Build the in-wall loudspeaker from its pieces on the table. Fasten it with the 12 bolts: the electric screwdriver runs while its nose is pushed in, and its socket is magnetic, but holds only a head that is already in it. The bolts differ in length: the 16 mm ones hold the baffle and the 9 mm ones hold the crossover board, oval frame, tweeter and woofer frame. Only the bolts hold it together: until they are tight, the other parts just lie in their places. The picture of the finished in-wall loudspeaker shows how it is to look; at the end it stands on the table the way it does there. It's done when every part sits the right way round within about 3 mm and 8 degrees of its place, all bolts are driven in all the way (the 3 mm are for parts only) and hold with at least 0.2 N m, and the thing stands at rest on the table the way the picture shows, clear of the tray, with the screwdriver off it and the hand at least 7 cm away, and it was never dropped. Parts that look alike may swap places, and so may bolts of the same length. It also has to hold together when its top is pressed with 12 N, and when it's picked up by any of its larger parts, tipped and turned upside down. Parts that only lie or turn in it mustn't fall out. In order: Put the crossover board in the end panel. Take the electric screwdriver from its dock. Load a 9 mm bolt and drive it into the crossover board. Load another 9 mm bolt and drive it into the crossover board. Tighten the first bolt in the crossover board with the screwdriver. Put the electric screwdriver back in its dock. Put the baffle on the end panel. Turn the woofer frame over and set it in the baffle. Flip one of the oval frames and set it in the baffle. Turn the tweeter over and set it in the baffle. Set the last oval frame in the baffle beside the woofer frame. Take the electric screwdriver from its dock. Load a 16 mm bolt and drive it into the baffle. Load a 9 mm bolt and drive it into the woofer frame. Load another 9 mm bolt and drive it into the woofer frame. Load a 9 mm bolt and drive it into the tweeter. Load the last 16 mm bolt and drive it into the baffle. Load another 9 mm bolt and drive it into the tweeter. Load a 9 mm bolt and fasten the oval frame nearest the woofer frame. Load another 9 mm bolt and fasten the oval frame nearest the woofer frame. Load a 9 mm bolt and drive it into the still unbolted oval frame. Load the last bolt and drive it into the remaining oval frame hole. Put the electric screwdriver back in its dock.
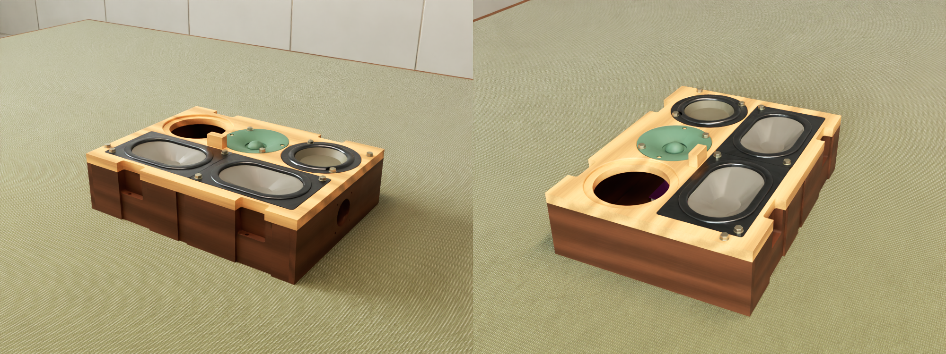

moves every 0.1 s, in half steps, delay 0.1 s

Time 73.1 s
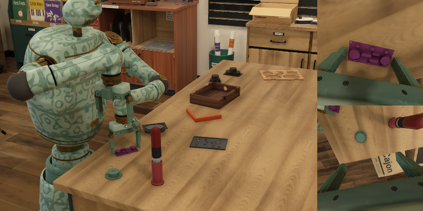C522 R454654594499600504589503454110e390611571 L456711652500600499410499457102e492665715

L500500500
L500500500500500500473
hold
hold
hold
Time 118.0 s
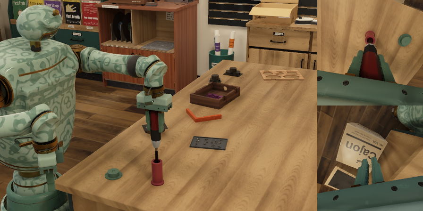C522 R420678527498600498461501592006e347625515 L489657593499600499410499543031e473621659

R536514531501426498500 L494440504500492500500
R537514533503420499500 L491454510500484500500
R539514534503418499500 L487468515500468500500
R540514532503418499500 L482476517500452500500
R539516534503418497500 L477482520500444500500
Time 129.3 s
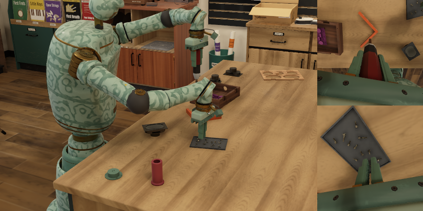C522 R535707666500600505441504419006e475649627 L534646729500600499432499427031e507606795

R501524498499504497500
R501524498
R498518499500502500500
R497510501
R500508500
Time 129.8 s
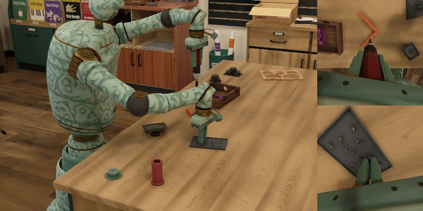C522 R535713666501600504440504420006e475652627 L534646729500600499432499427031e507606795

R500508500
R497506501
R497504501
hold
hold
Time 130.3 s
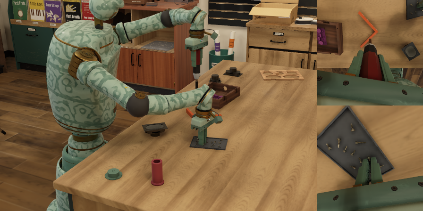C522 R536714666501600504440504420006e475652628 L534646729500600499432499427031e507606795

R498502499500500500504
R498502499500500500504
R498502499500500500490
hold
hold
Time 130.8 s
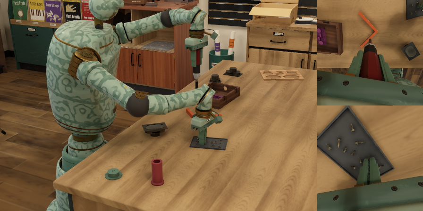C522 R536714666501600504440504420001e475653628 L534646729500600499432499427031e507606795

hold
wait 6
R497494501
R497476501
R498454506501496498500
R499442521504488489500 L497496501
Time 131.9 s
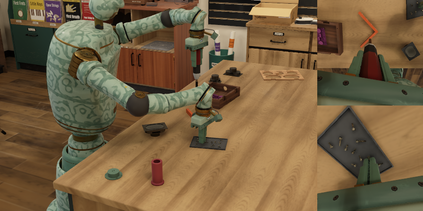C522 R535711666501600504440504420001e475652627 L534646729500600499432499427031e507606795

R500446544508478475500
R500462576514466458500
R500476601516456444500
R499480611514452437500
R499480611511452434500
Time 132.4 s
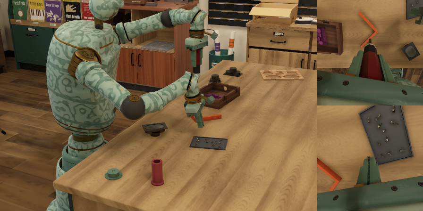C522 R535700687536591521477530408001e469655623 L534646729500600499432499427031e507606795

R498480609507454433500
R495480610502458429500
R495476610497462425500
R495474610494466424500
R492472607490472423500
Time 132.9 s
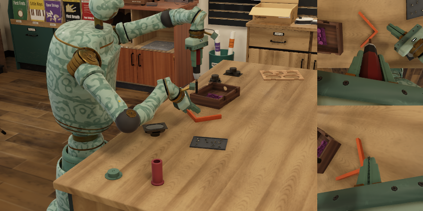C522 R535695715573555541532526409001e463671629 L534646729500600499432499427031e507606795

R489474597490476429500
R490478575492482442500
R492486550494488460500
R495494528496494480500
R496498511498498493500
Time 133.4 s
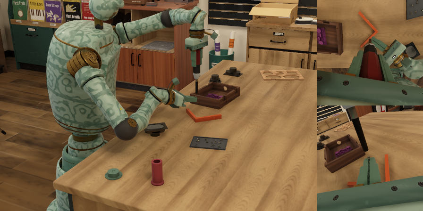C522 R534691732584523550551500414001e461682638 L534646729500600499432499427031e507606795

hold
hold
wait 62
L496500501
L493508502
L491512503
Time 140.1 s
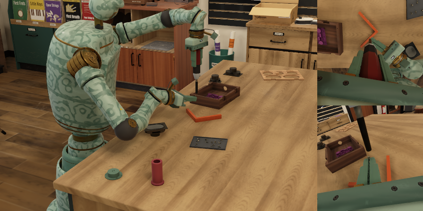C522 R534691732584522550551500414001e461682639 L534647729500600499432499427031e507606796

L491508503
L495504503
L497502501
L498500499
L498498499
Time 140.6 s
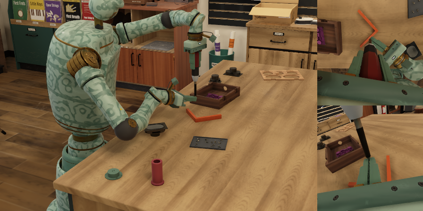C522 R534691732584522550551500414001e461682639 L533649730500600499432499427031e507607797

L498498499500504500500
L498498499500512500500
L500500500500526500500
L501500498500542500500
L500498500500552500500
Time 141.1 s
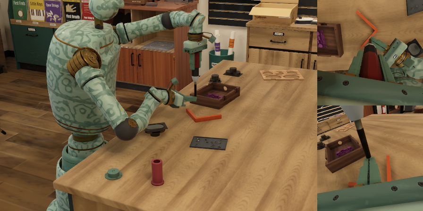C522 R534691732584522550551500414001e461682639 L533650730500600499425499434031e507609797

L497496501499558497500
L497496503499560497500
L496498501500558500500
L496498499500558500500e504526493
L497498497500556500500
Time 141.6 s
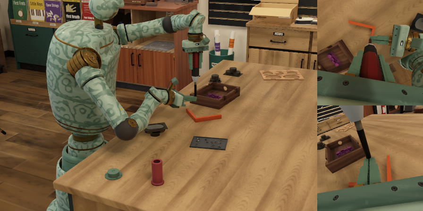C522 R534691733584522550551500414001e461682639 L532650731499600499402499480031e509614796

L499496497500558500500
L501496498500558500500
L500498500498558499500
L497498501498558499500e501510503
L497496501498558499500e501498504
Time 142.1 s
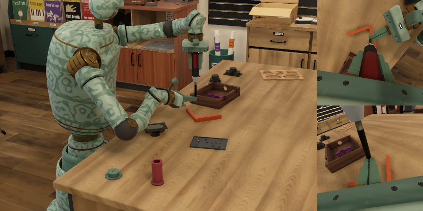C522 R534691732584522550551500414001e460682639 L533650732499600500408499539031e509620795

L496496501500558500500
L496496499500556500500e499498502
L498498499498558499500
L498498499497558501500e499498502
L498498499500558500500
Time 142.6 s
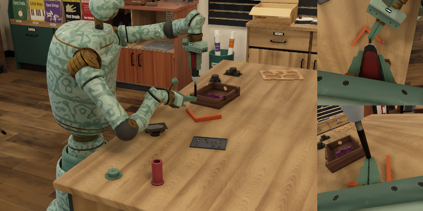C522 R534691732584522550551500414001e461682638 L534650732499600500442499581031e509620795

L496496499500548500500e499498502
L498494499498526499500
L500492500497508501500e498490506
hold
hold
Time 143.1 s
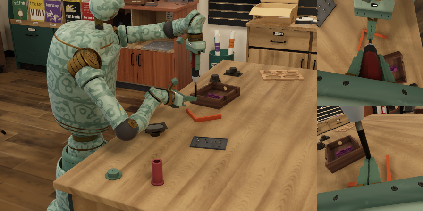C522 R534691732584522550551500414001e461682638 L534649732498600501466499594031e509618795

hold
L498496499
hold
hold
hold
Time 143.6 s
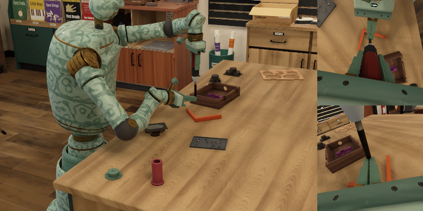C522 R534691732584522550551500414001e460682639 L534650732499600501466499594031e509618795

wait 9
R499500502500500500514
R499500502500500500508
hold
hold
R496498499 L501490504501498498500
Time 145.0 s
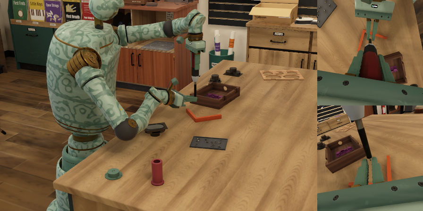C522 R534691733584522550551500414009e460682639 L534649732498600500466499594031e509618795

R491496497 L504478514501492498500
R485494493 L510476535500482500500
R480492491 L520490566500468500500
R478494491 L529506590500456500500
R478494489 L534512600500450500500
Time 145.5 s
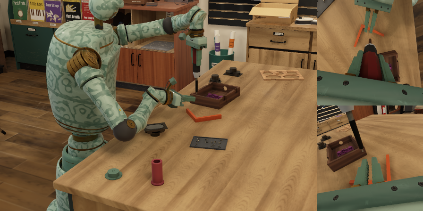C522 R531690731584522550551500414009e458682636 L537647742499600500450500586031e508616806

R487494500506500506503 L533510597500450500500
R505498523518504521503 L532510595502450501500
R522500547530506535503 L532510595502450501500
R533502566541508547503 L535512598500450500500
R536502575549510556491 L535510598500450500500
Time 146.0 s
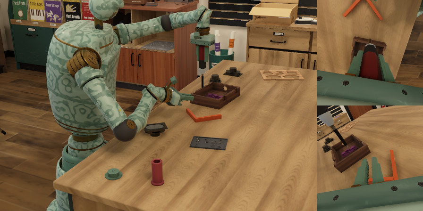C522 R532689737580529552547523415010e463684645 L546651768499600500416499554031e503616824

R538500582551510561500 L535510598500450500500
R538500582549512561500 L534510595501450498500e482512541
R537502584546516564500 L533512597503450499500
R536502583542518564500 L528518587502456501500
R534500581540518564500 L520528566500466500500
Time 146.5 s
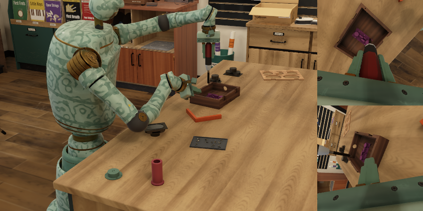C522 R541689758567544559512572432000e471683663 L554655792499600499401499514031e499619833

R529506571536516556500 L512540540500478500500
R521520551526514542500 L506548521501490498500
R512532527515508524500 L500550506
R505538510507504511500 L496544501500500500500
R502534501e487512508 L496530499
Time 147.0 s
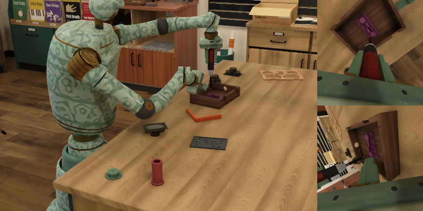C522 R548692774553554566469584455000e476679682 L557666802500600499400500496031e497625838

R501524498 L499516497
R499514497
R498510499 L498498499
R500508500
R499508502
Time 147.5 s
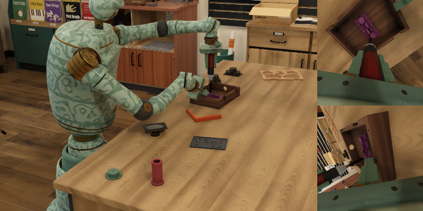C522 R549699775552554566468584456000e475681683 L557672802499600499400499496031e497628838

R499506502
hold
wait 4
R499508502
R499512502
hold
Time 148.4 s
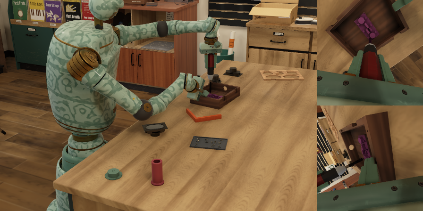C522 R549699775553554566468584457000e474681683 L557671802499600499400499496031e497628838

L500498500
hold
hold
hold
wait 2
R499514502
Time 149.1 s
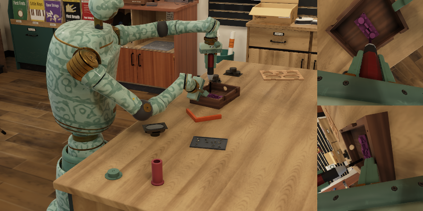C522 R549699775553553566469585457000e474681683 L557671802499600499400499496031e497628838

R499516502
hold
R499518502
hold
hold
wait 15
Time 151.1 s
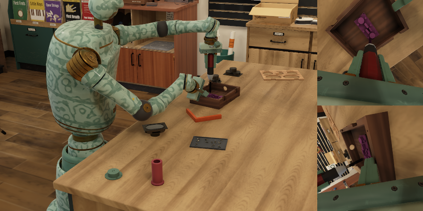C522 R549699775553553566469585457000e474681683 L557671802499600499400499496031e497628838

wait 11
L499498504
L497500509
L496502513
L499504510
hold
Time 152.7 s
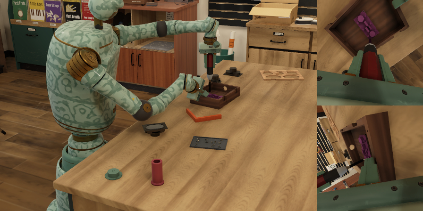C522 R549699775553553566469585457000e474681683 L556672804499600499400499496031e496628840

L500502500
L500500500
hold
L502500501
hold
L500500500
